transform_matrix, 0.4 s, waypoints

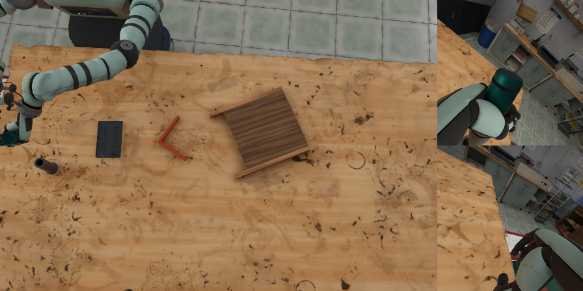R 578 -280 96, 12 16 -98, 78 -62 -1, 21, tips 14 16 90, 14 63 91, 5 37 63. L 749 -97 399, 33 -92 -22, -78 -40 49, 0, tips 13 -43 99, 18 -44 104, 4 -33 98. Base. Camera 1000 538 1466, -25 -1 -97, -6 100 1
right matrix: 0.610 0.782 0.124 0.578 0.765 -0.623 0.164 -0.280 0.206 -0.005 -0.979 0.096; gripper: 0.021; thumb: 0.014 0.016 0.090; index: 0.014 0.063 0.091; middle: 0.005 0.037 0.063
left matrix: 0.535 -0.779 0.326 0.749 -0.017 -0.396 -0.918 -0.097 0.845 0.486 -0.225 0.399; gripper: 0.000; thumb: 0.013 -0.043 0.099; index: 0.018 -0.044 0.104; middle: 0.004 -0.033 0.098
base: 0.000 0.000 0.000

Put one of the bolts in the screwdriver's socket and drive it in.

right matrix: 0.633 0.764 0.128 0.578 0.746 -0.645 0.162 -0.282 0.207 -0.007 -0.978 0.094; thumb: 0.013 0.016 0.090
left matrix: 0.698 -0.508 0.505 0.740 0.232 -0.506 -0.831 -0.040 0.678 0.697 -0.235 0.351; thumb: 0.019 -0.059 0.090; index: 0.017 -0.031 0.098; middle: 0.004 -0.033 0.099
